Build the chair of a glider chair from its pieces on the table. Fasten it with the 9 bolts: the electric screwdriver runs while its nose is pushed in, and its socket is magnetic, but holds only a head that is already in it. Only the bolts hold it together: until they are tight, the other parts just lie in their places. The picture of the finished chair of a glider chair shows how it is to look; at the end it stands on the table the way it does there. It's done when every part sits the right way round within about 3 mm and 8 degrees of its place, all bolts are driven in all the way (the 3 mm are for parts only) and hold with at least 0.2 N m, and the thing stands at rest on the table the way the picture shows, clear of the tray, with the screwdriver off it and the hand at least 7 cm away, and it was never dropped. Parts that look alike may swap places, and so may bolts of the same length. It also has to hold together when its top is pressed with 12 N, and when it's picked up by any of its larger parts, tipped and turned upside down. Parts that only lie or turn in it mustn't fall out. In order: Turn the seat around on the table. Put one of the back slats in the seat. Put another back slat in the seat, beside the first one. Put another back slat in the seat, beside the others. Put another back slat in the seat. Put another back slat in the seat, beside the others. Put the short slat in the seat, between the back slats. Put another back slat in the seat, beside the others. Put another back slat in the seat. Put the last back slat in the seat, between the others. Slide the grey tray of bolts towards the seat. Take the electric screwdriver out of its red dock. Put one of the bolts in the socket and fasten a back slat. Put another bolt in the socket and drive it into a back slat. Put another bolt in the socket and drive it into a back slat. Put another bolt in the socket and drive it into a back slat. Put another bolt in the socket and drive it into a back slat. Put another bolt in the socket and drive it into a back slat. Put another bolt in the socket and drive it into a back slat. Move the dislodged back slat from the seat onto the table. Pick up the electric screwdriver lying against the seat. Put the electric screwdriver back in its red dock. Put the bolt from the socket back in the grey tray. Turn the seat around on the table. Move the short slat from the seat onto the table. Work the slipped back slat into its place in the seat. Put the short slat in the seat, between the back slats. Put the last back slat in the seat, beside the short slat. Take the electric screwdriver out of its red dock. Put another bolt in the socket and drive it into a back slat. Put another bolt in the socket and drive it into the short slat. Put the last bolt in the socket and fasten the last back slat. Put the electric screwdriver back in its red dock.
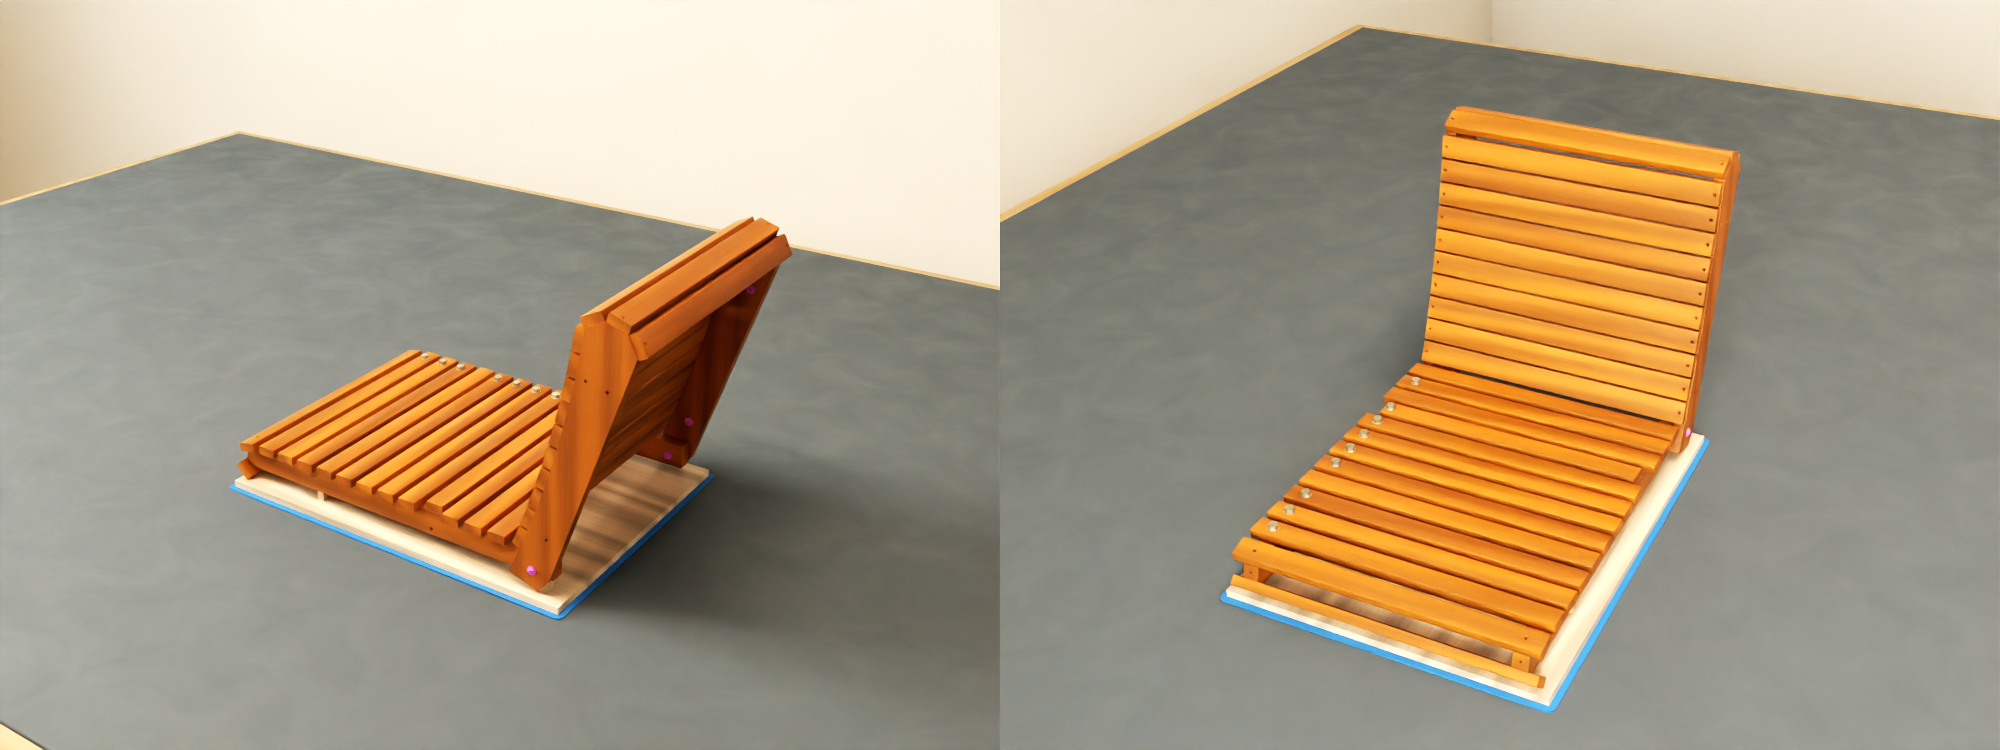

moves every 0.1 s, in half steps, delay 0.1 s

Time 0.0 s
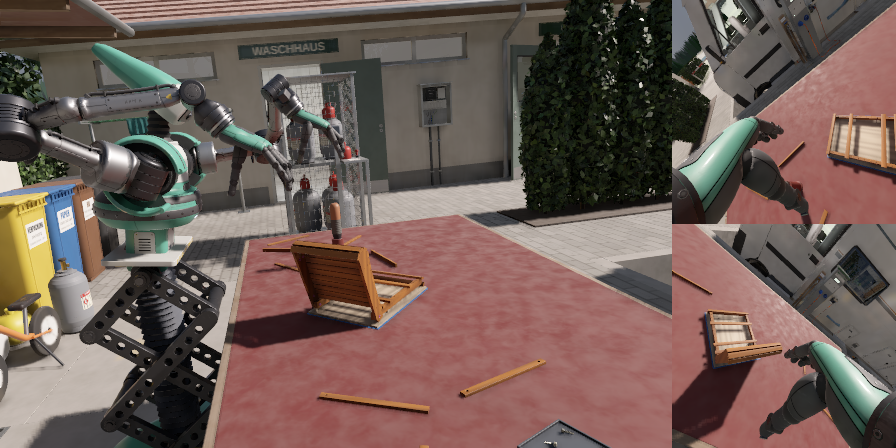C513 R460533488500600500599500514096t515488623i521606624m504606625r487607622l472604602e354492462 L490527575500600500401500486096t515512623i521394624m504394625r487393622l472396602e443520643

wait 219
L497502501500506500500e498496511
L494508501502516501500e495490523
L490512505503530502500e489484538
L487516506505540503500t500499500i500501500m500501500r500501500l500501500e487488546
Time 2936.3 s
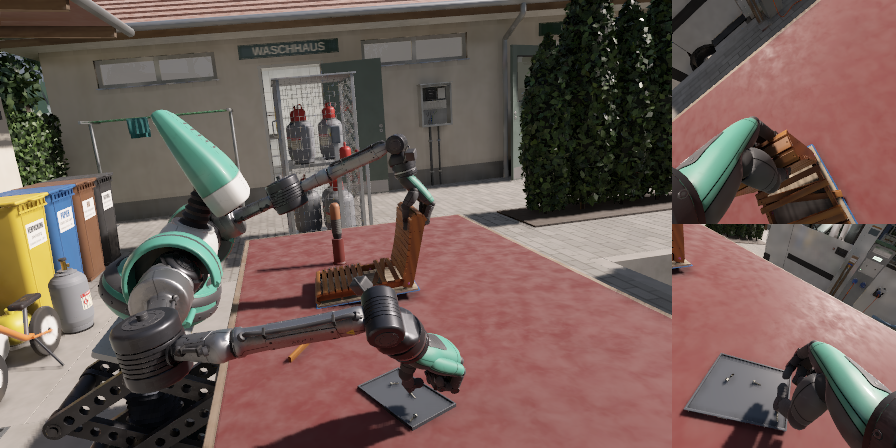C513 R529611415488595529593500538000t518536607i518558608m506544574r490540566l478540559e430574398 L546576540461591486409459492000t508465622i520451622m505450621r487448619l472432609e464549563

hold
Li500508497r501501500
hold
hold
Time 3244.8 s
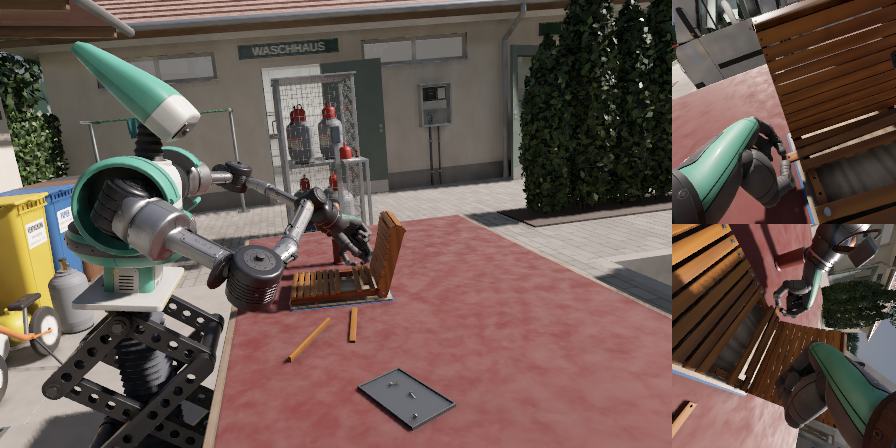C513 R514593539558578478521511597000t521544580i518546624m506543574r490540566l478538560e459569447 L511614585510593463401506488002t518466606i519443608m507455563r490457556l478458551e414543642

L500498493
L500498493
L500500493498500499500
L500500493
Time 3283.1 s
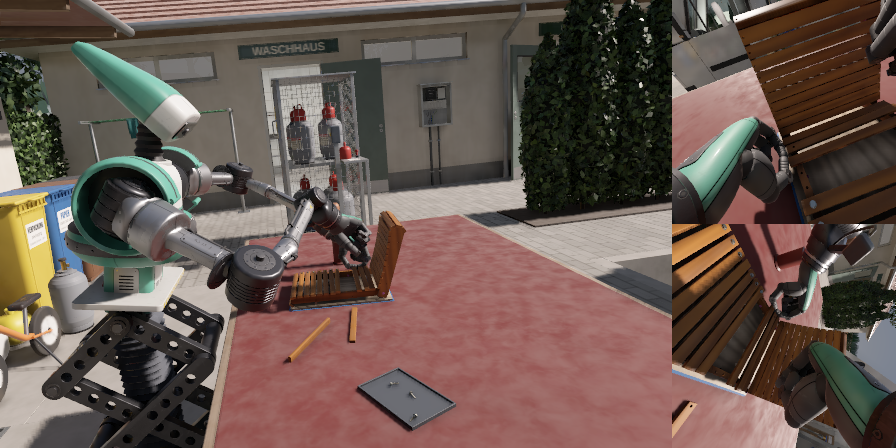C513 R514593539558578478521511597000t521544580i518548625m506543574r490540566l478538560e459569447 L509615581507592463400505494000t518460606i520450607m506455562r490457555l478458551e414544641

hold
hold
hold
hold
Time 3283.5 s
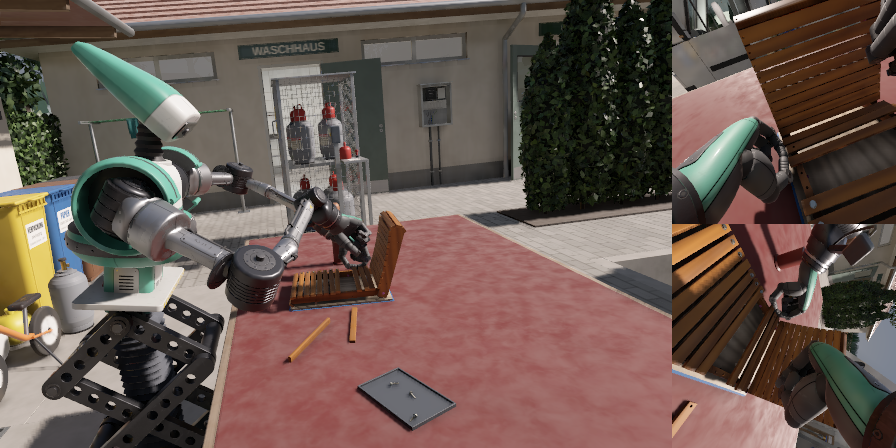C513 R514593539558578478521511597000t521544580i518548625m506543574r490540566l478538560e459569447 L509615581507592463400505494000t518460606i520450607m506455562r490457555l478458551e414544641

hold
hold
hold
hold
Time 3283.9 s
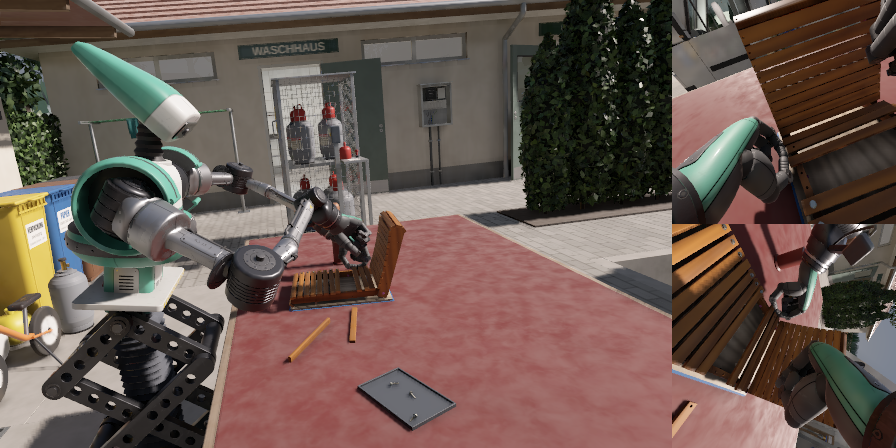C513 R514593539558578478521511597000t521544580i518548625m506543574r490540566l478538560e459569447 L509615581507592463400505494000t518460606i520450607m506455562r490457555l478458551e414544641

hold
hold
hold
hold
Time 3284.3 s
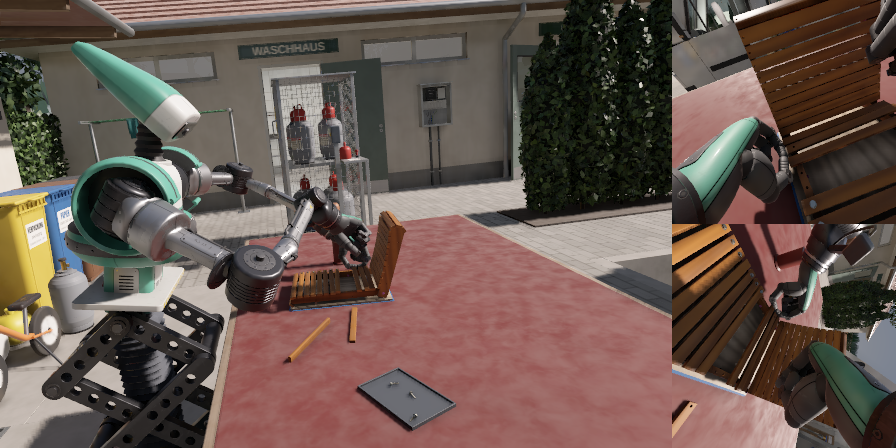C513 R514593539558578478521511597000t521544580i518548625m506543574r490540566l478538560e459569447 L509615581507592463400505494000t518460606i520450607m506455562r490457555l478458551e414544641

hold
hold
hold
hold
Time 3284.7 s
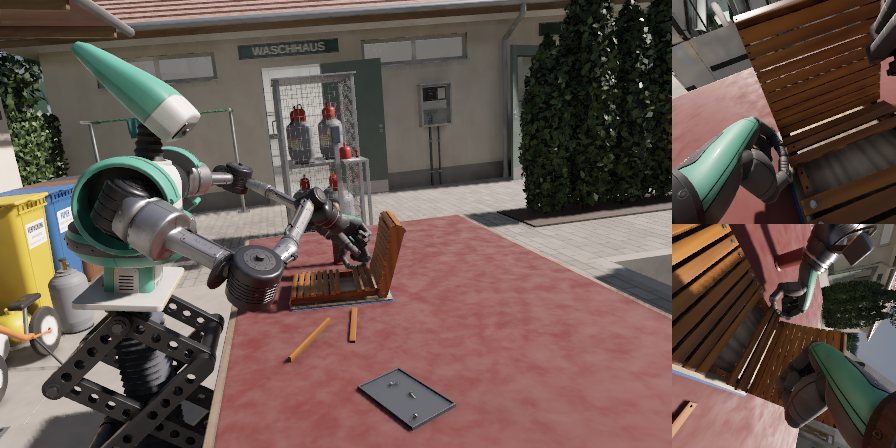C513 R514593539558578478521511597000t521544580i518548625m506543574r490540566l478538560e459569447 L509615581507592463400505494000t518460606i520450607m506455562r490457555l478458551e414544641

hold
hold
hold
hold
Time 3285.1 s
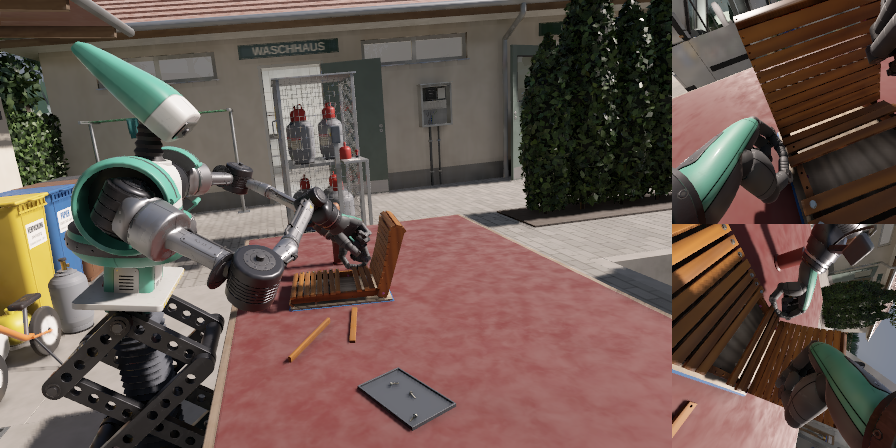C513 R514593539558578478521511597000t521544580i518548625m506543574r490540566l478538560e459569447 L509615581507592463400505494000t518460606i520450607m506455562r490457555l478458551e414544641

hold
hold
hold
hold
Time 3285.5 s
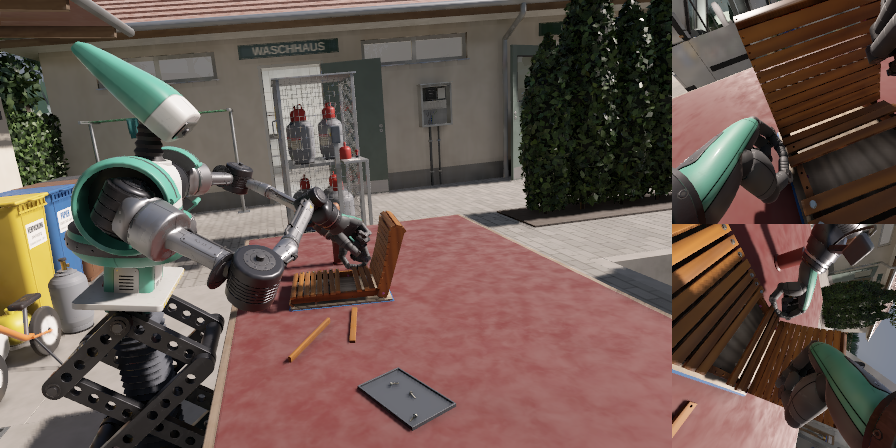C513 R514593539558578478521511597000t521544580i518548625m506543574r490540566l478538560e459569447 L509615581507592463400505494000t518460606i520450607m506455562r490457555l478458551e414544641

hold
hold
hold
hold
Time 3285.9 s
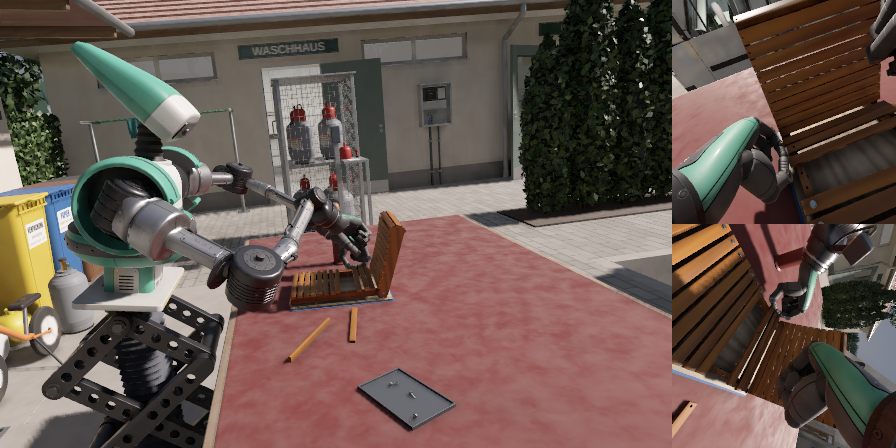C513 R514593539558578478521511597000t521544580i518548625m506543574r490540566l478538560e459569447 L509615581507592463400505494000t518460606i520450607m506455562r490457555l478458551e414544641

hold
hold
hold
hold
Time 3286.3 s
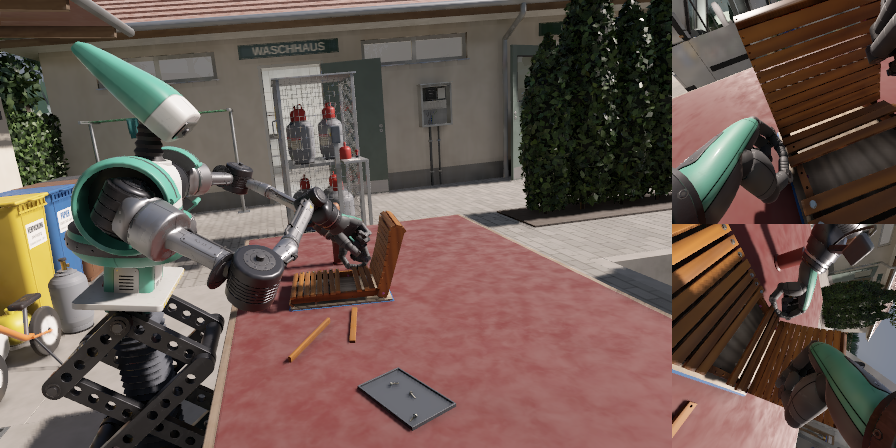C513 R514593539558578478521511597000t521544580i518548625m506543574r490540566l478538560e459569447 L509615581507592463400505494000t518460606i520450607m506455562r490457555l478458551e414544641

hold
hold
hold
hold
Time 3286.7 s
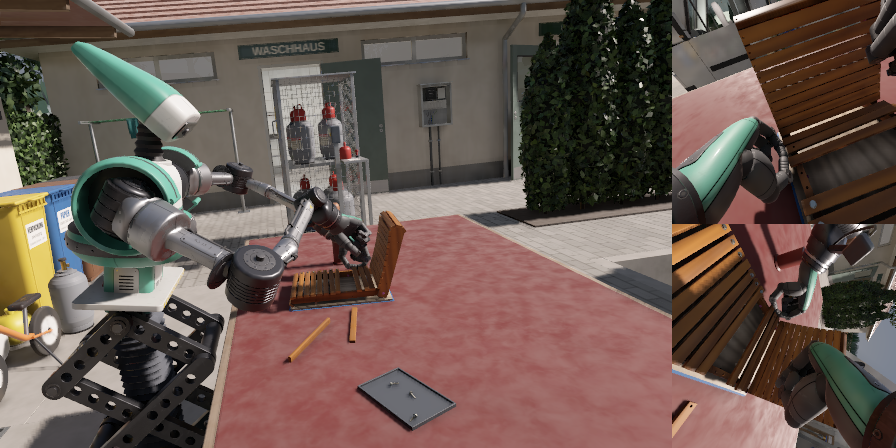C513 R514593539558578478521511597000t521544580i518548625m506543574r490540566l478538560e459569447 L509615581507592463400505494000t518460606i520450607m506455562r490457555l478458551e414544641

hold
hold
hold
hold
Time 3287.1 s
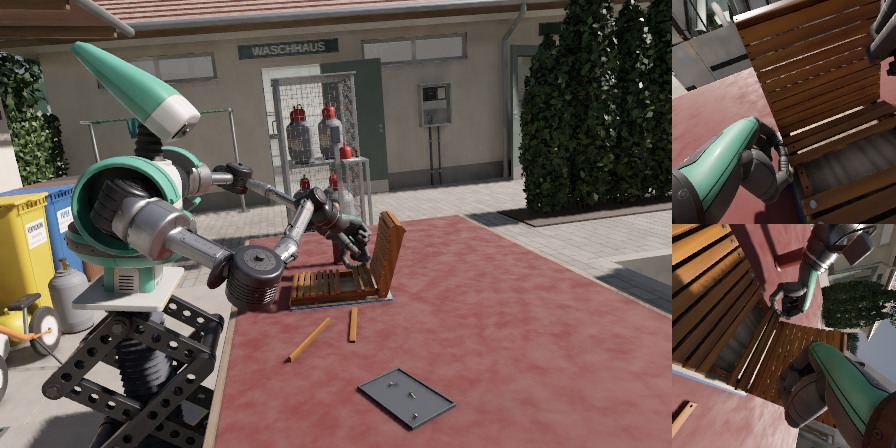C513 R514593539558578478521511597000t521544580i518548625m506543574r490540566l478538560e459569447 L509615581507592463400505494000t518460606i520450607m506455562r490457555l478458551e414544641

hold
hold
hold
hold
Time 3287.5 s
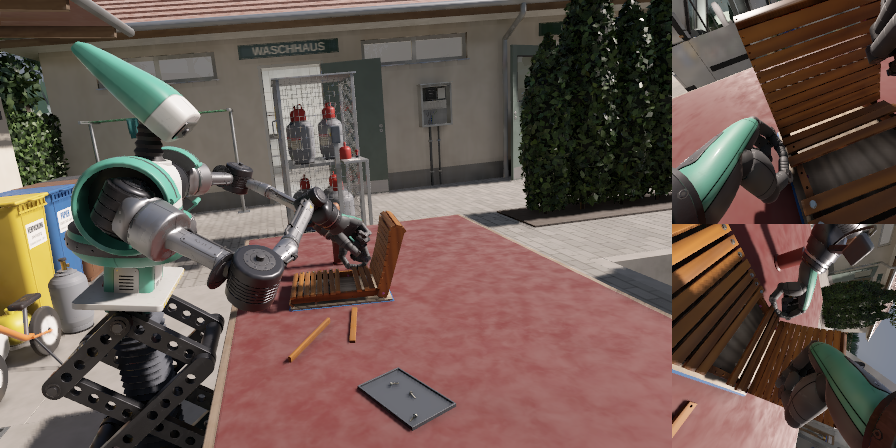C513 R514593539558578478521511597000t521544580i518548625m506543574r490540566l478538560e459569447 L509615581507592463400505494000t518460606i520450607m506455562r490457555l478458551e414544641

hold
hold
hold
hold
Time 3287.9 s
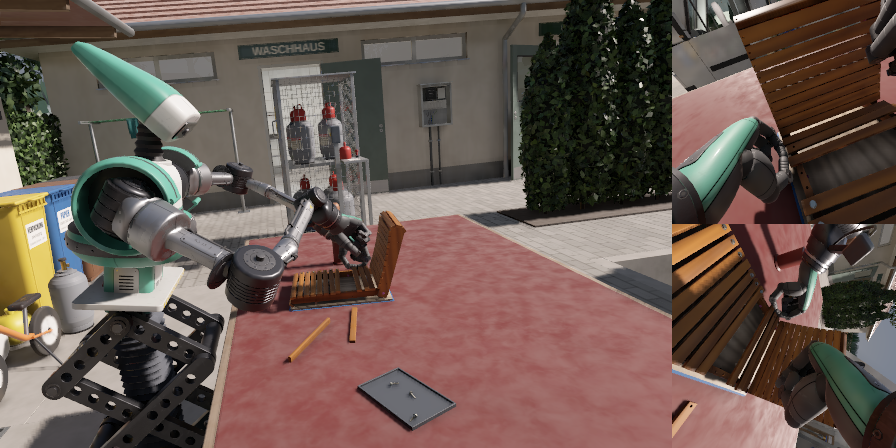C513 R514593539558578478521511597000t521544580i518548625m506543574r490540566l478538560e459569447 L509615581507592463400505494000t518460606i520450607m506455562r490457555l478458551e414544641

hold
hold
hold
R501502496505506503500
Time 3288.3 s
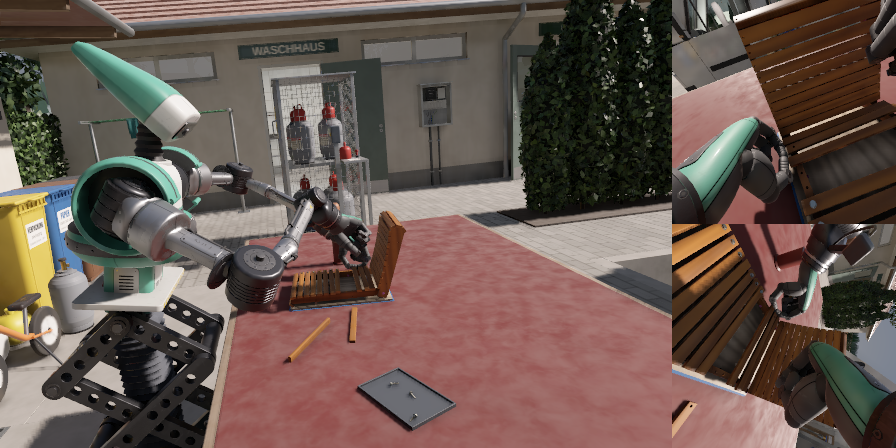C513 R514593539558578478521511597000t521544580i518548625m506543574r490540566l478538560e459569447 L509615581507592463400505494000t518460606i520450607m506455562r490457555l478458551e414544641

R500504493513512506500
R502508487521520511500
R501510484526528515500
R503512478533534519500
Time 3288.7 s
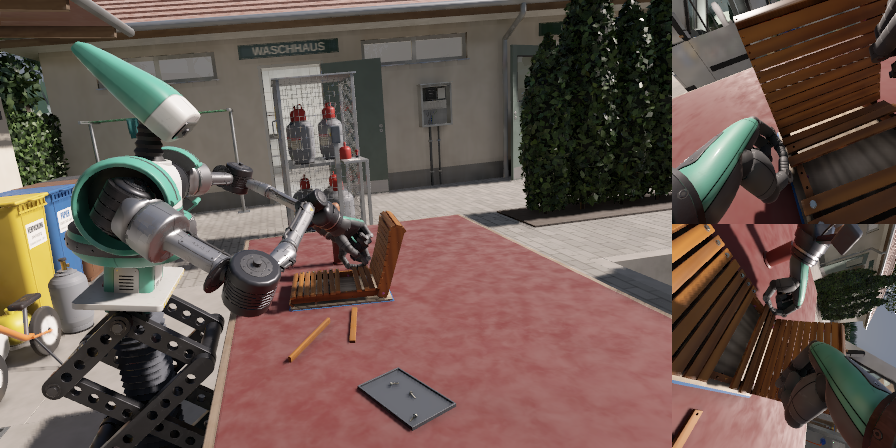C513 R514594537552583481530503595000t521544580i518548625m506543574r490540566l478538560e457570446 L509615581507592463400505494000t518460606i520450607m506455562r490457555l478458551e414544641

R503516478537540520500
R503518473541542522500
R503520473542542523500
R503518471542542523500
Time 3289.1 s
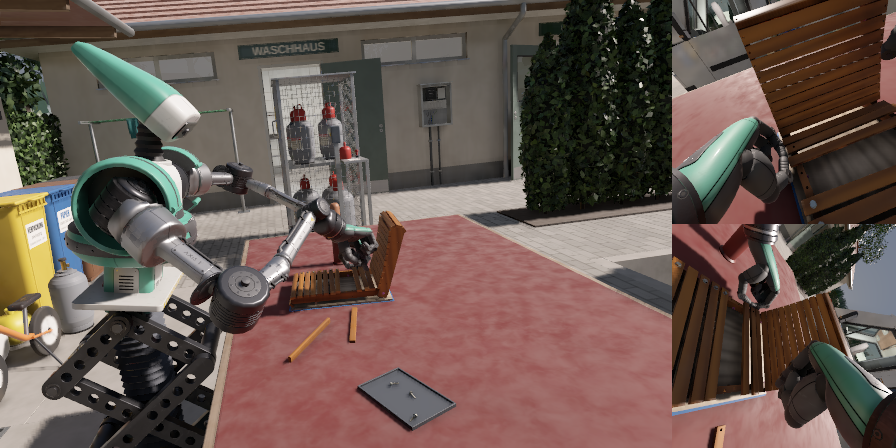C513 R513598533535593493555486582000t521544580i518548625m506543574r490540566l478538560e452576442 L509616581507592463400505494000t518460606i520450607m506455562r490457555l478458551e414544641

R501518472540544524500
R501518472538542522500
R502518475535538520500
R500518478531534518500
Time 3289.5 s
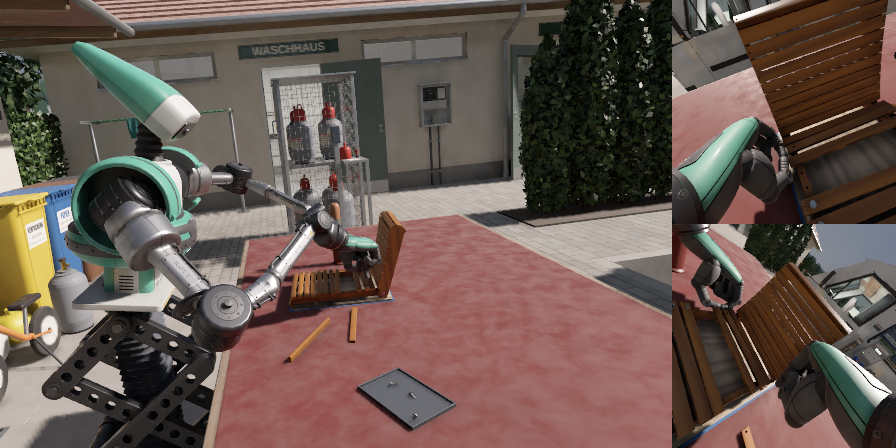C513 R513602528520597512579477557000t521544580i518548625m506543574r490540566l478538560e444583438 L509616581507592463400505494000t518460606i520450607m506455562r490457555l478458551e414544641

R500518481528530516500
R500526488523524513500
R501532496518518509500
R499532504508510505500
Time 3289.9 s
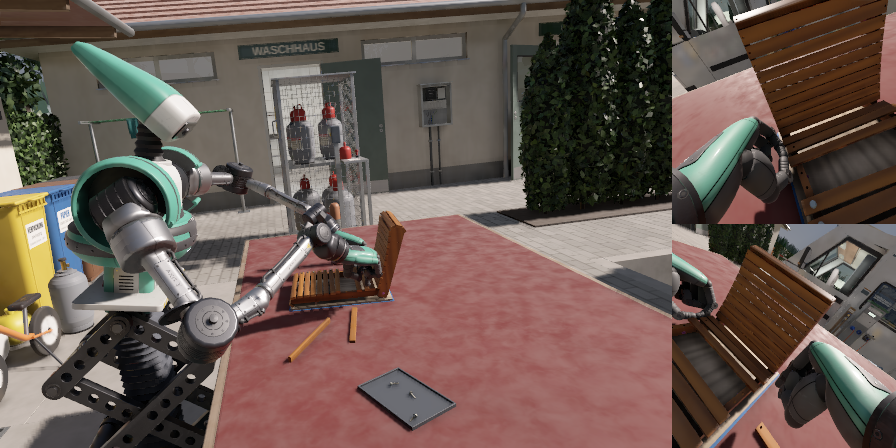C513 R513606526514595526590477536000t521544580i518548625m506543574r490540566l478538560e437588437 L509615581507592463400505494000t518460606i520450607m506455562r490457555l478458551e414544641

R498528506503504502500
R498516506
R499508502
hold
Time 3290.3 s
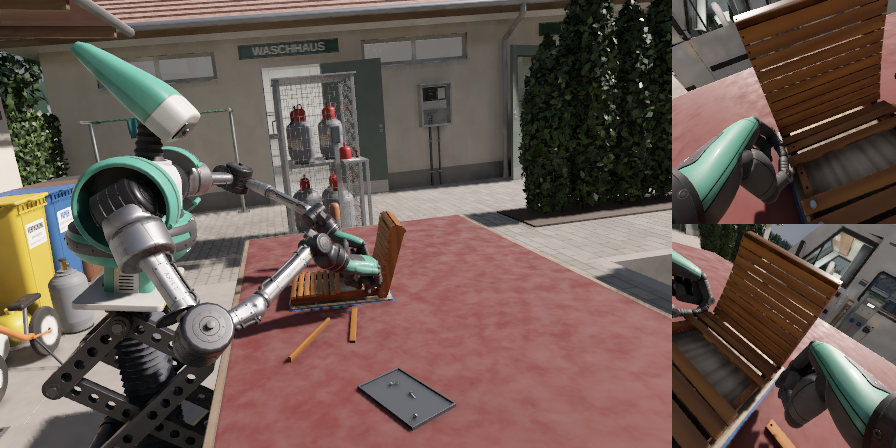C513 R513611527513595529592478532000t521544580i518548625m506543574r490540566l478538560e434590438 L509616581507592463400505494000t518460606i520450607m506455562r490457555l478458551e414544641

hold
hold
hold
hold
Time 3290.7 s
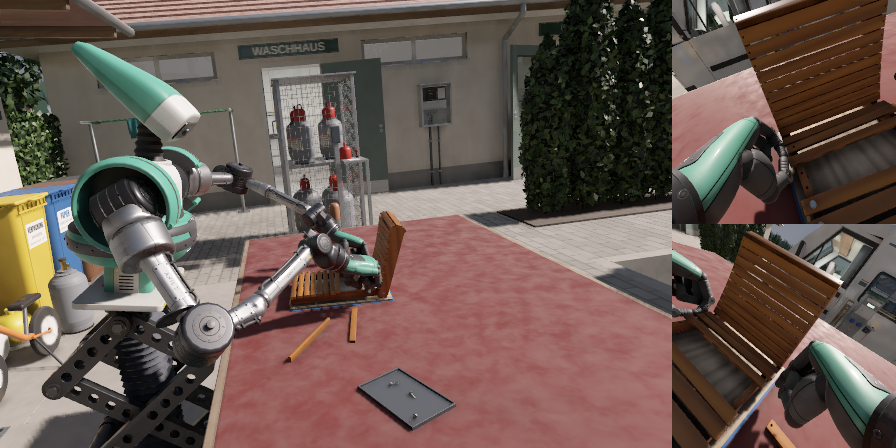C513 R513611527513595529592478533000t521544580i518548625m506543574r490540566l478538560e435590438 L509616581507592463400505494000t518460606i520450607m506455562r490457555l478458551e414544641

hold
hold
hold
hold
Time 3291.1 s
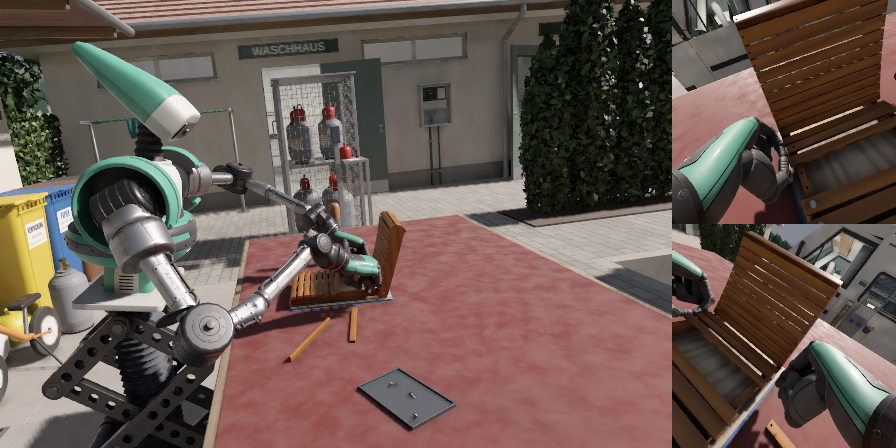C513 R513611527513595529592477533000t521544580i518548625m506543574r490540566l478538560e435590438 L509616581507592463400505494000t518460606i520450607m506455562r490457555l478458551e414544641

hold
hold
hold
hold
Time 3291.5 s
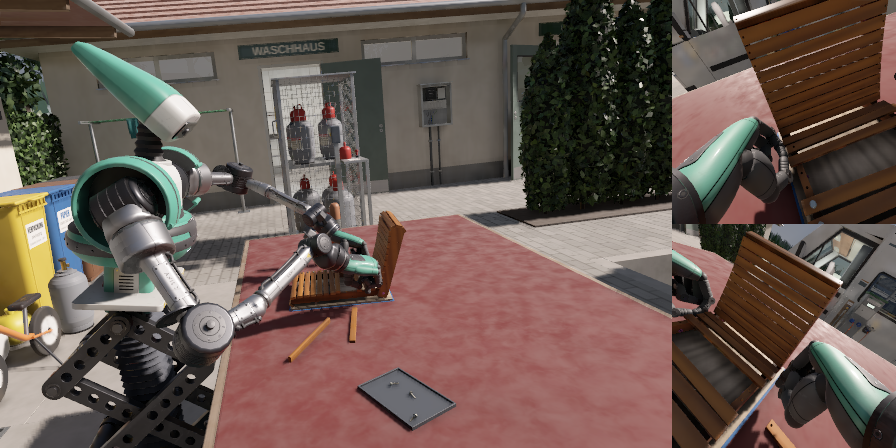C513 R513611527513595529592477533000t521544580i518548625m506543574r490540566l478538560e435590438 L509616581507592463400505494000t518460606i520450607m506455562r490457555l478458551e414544641

hold
hold
hold
hold
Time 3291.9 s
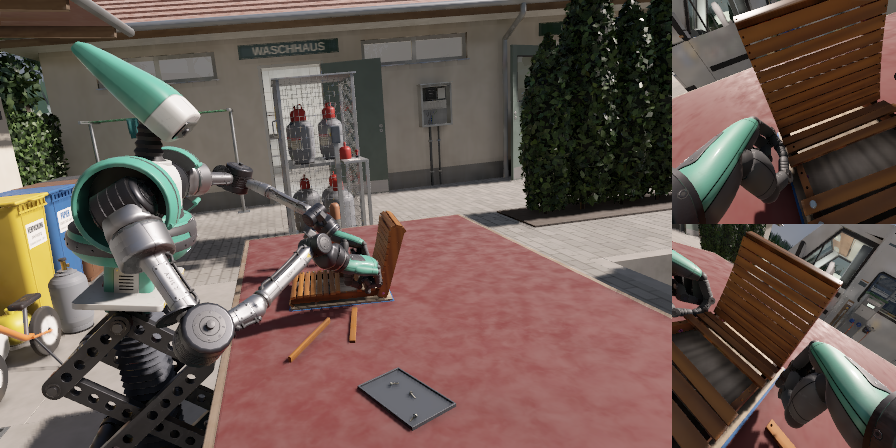C513 R513611527513595529592477533000t521544580i518548625m506543574r490540566l478538560e435590438 L509616581507592463400505494000t518460606i520450607m506455562r490457555l478458551e414544641

hold
hold
hold
hold
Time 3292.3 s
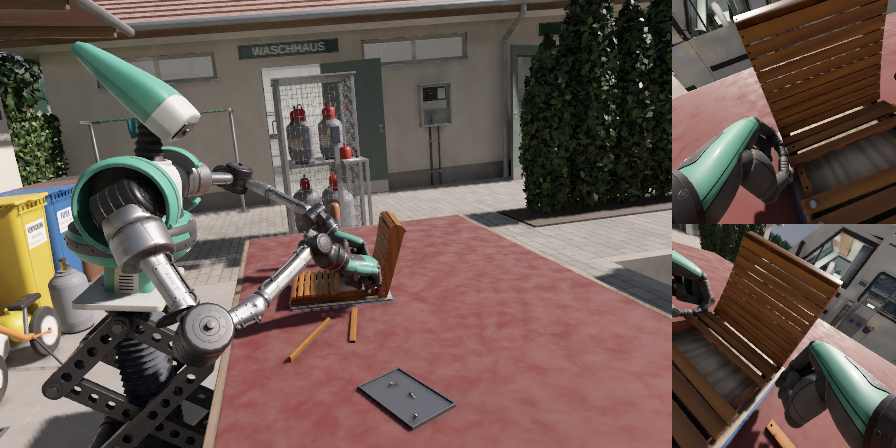C513 R513611527513595529592477533000t521544580i518548625m506543574r490540566l478538560e435590438 L509616581507592463400505494000t518460606i520450607m506455562r490457555l478458551e414544641

hold
hold
hold
hold
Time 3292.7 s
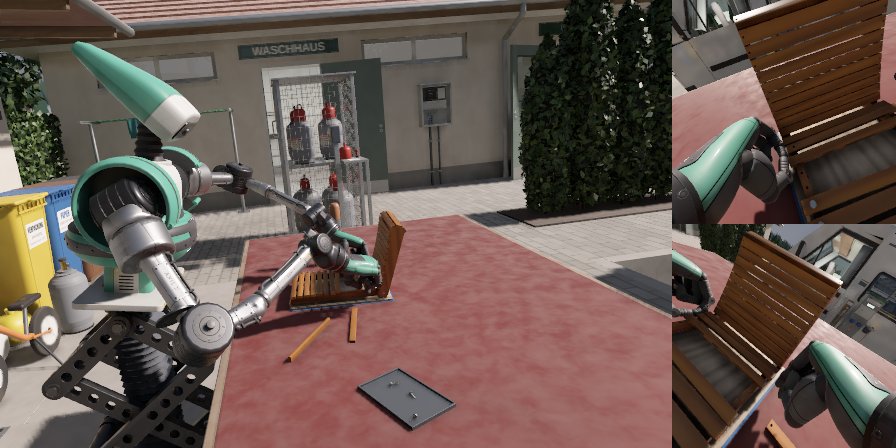C513 R513611527513595529592477533000t521544580i518548625m506543574r490540566l478538560e435590438 L509616581507592463400505494000t518460606i520450607m506455562r490457555l478458551e414544641

hold
hold
hold
hold
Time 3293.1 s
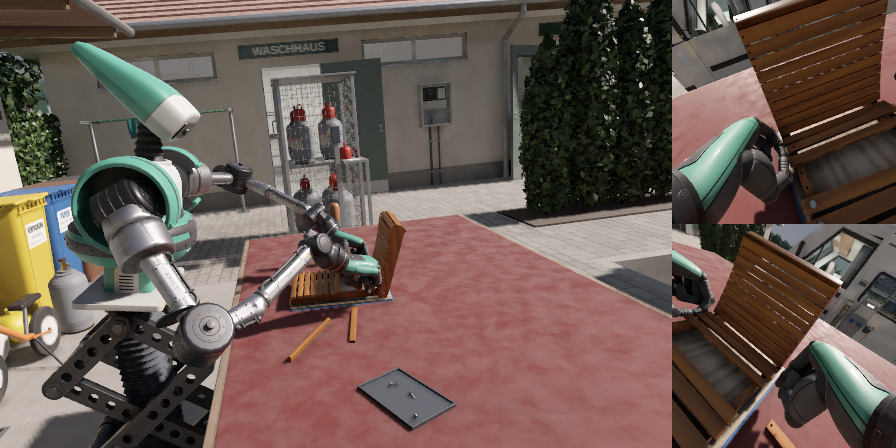C513 R513611527513595529592477533000t521544580i518548625m506543574r490540566l478538560e435590438 L509616581507592463400505494000t518460606i520450607m506455562r490457555l478458551e414544641

hold
hold
hold
hold
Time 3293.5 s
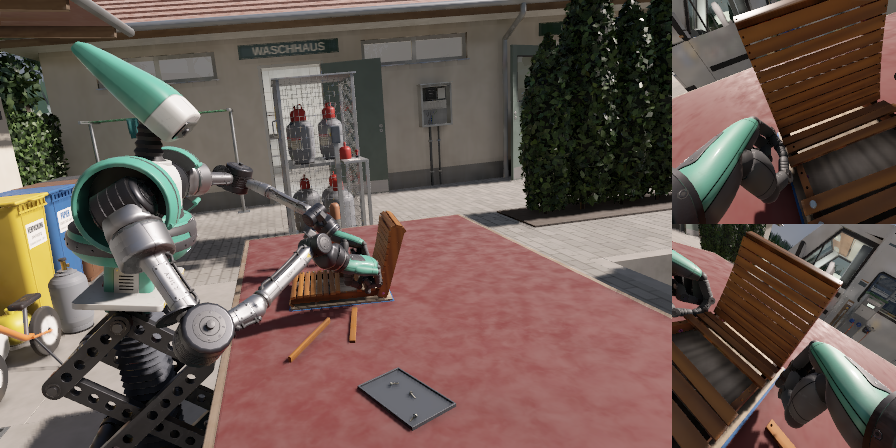C513 R513611527513595529592477533000t521544580i518548625m506543574r490540566l478538560e435590438 L509616581507592463400505494000t518460606i520450607m506455562r490457555l478458551e414544641

hold
hold
hold
hold
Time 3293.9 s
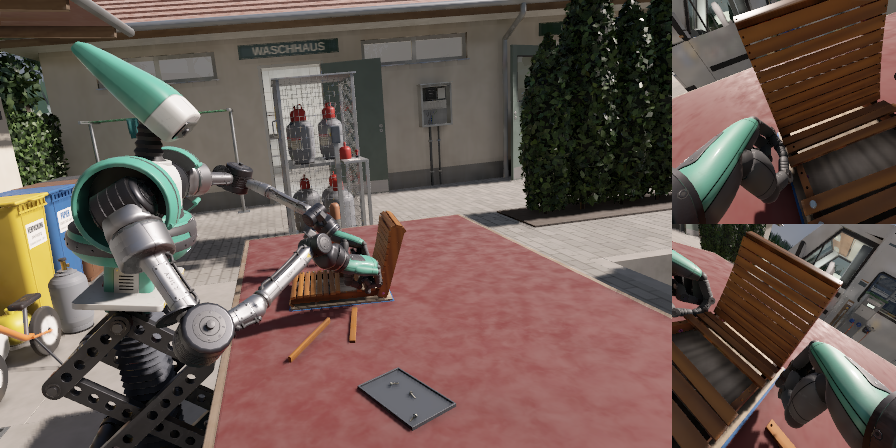C513 R513611527513595529592477533000t521544580i518548625m506543574r490540566l478538560e435590438 L509616581507592463400505494000t518460606i520450607m506455562r490457555l478458551e414544641

hold
hold
hold
hold
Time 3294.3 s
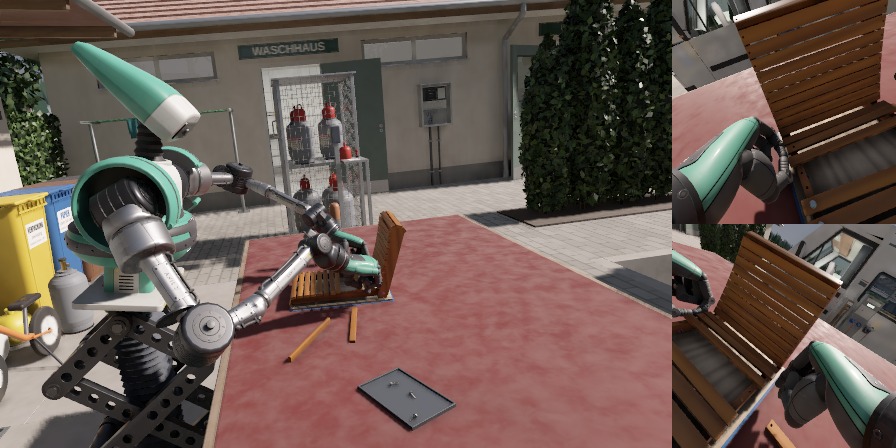C513 R513611527513595529592477533000t521544580i518548625m506543574r490540566l478538560e435590438 L509616581507592463400505494000t518460606i520450607m506455562r490457555l478458551e414544641

hold
hold
hold
hold
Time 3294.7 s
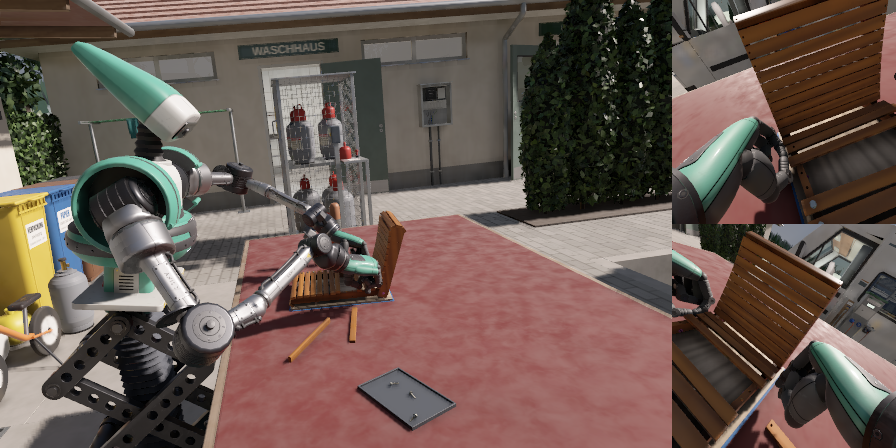C513 R513611527513595529592477533000t521544580i518548625m506543574r490540566l478538560e435590438 L509616581507592463400505494000t518460606i520450607m506455562r490457555l478458551e414544641

hold
hold
hold
hold
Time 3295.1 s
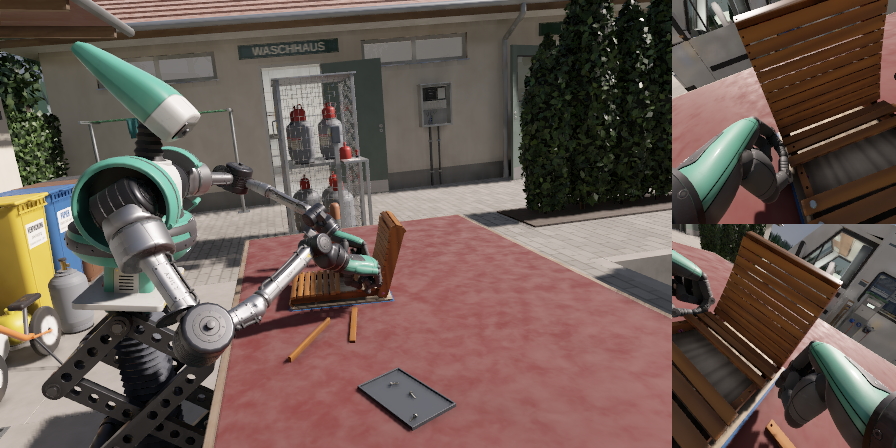C513 R513611527513595529592477533000t521544580i518548625m506543574r490540566l478538560e435590438 L509616581507592463400505494000t518460606i520450607m506455562r490457555l478458551e414544641

hold
hold
hold
hold
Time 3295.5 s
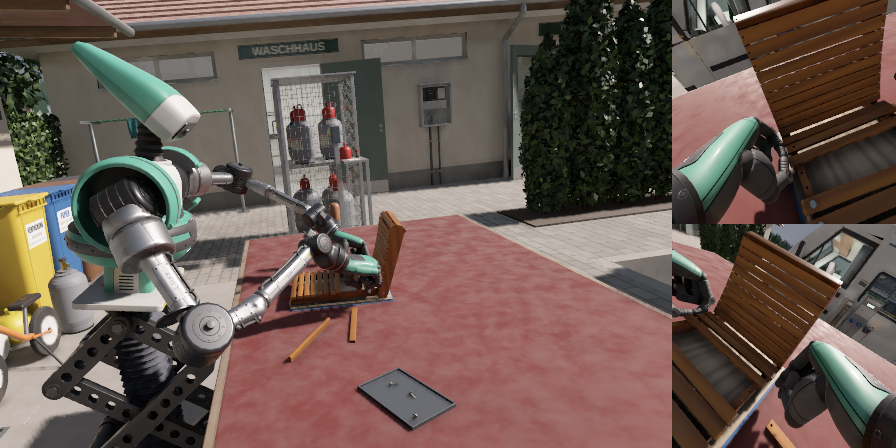C513 R513611527513595529592477533000t521544580i518548625m506543574r490540566l478538560e435590438 L509616581507592463400505494000t518460606i520450607m506455562r490457555l478458551e414544641

hold
hold
hold
hold
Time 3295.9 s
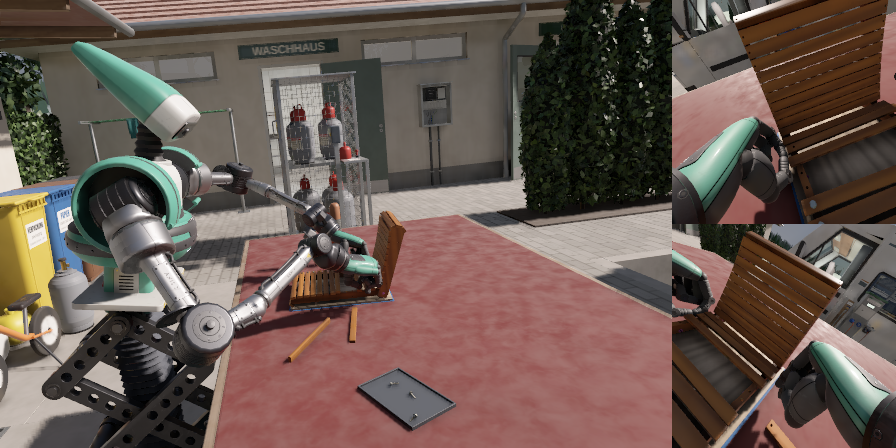C513 R513611527513595529592477533000t521544580i518548625m506543574r490540566l478538560e435590438 L509616581507592463400505494000t518460606i520450607m506455562r490457555l478458551e414544641

hold
hold
hold
hold
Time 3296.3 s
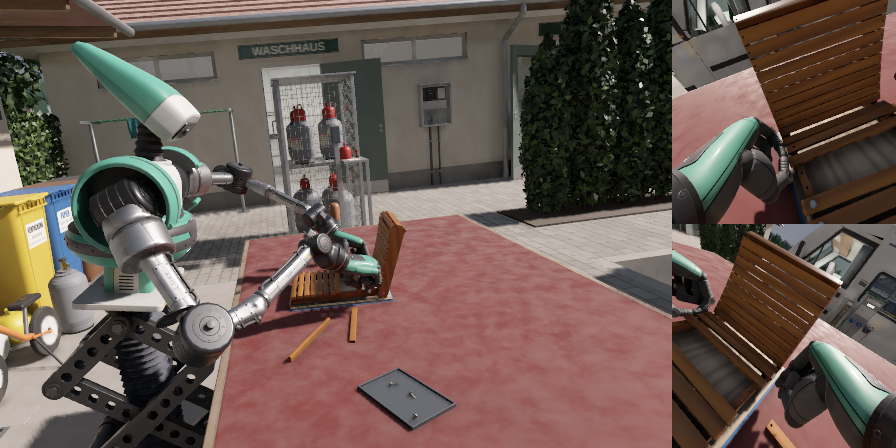C513 R513611527513595529592477533000t521544580i518548625m506543574r490540566l478538560e435590438 L509616581507592463400505494000t518460606i520450607m506455562r490457555l478458551e414544641

hold
hold
hold
hold
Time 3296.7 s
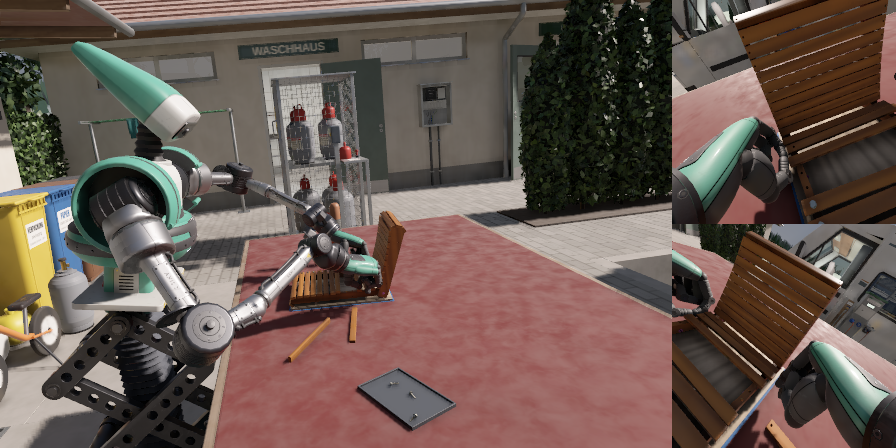C513 R513611527513595529592477533000t521544580i518548625m506543574r490540566l478538560e435590438 L509616581507592463400505494000t518460606i520450607m506455562r490457555l478458551e414544641

hold
hold
hold
R499500502
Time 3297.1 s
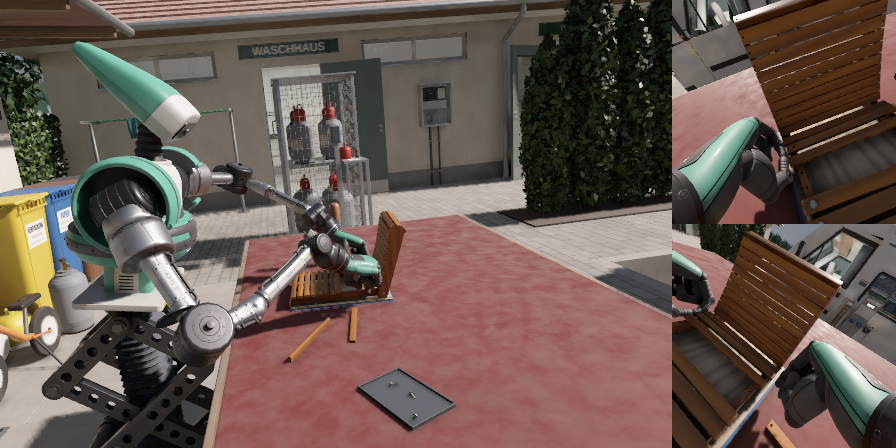C513 R513611527513595529592477533000t521544580i518548625m506543574r490540566l478538560e435590438 L509616581507592463400505494000t518460606i520450607m506455562r490457555l478458551e414544641

R499500504
R499500504
R499498504
R498498503
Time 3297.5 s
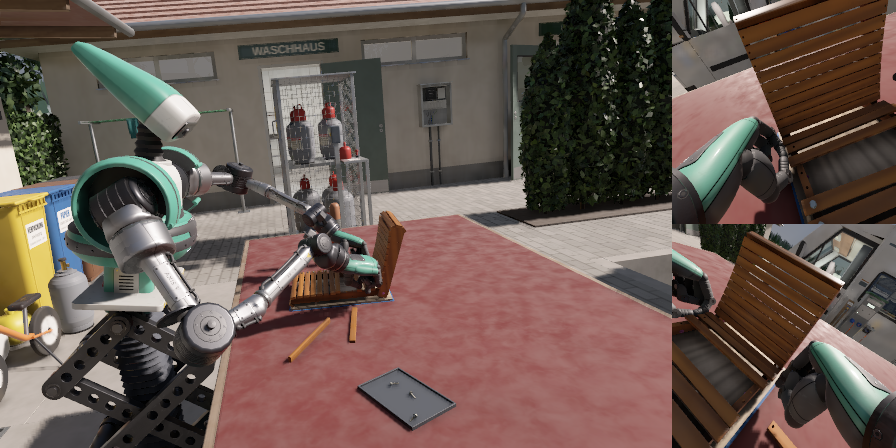C513 R513611528513595529592478533000t521544580i518548625m506543574r490540566l478538560e435590439 L509616581507592463400505494000t518460606i520450607m506455562r490457555l478458551e414544641

hold
R499500502
R499500502
R498500503
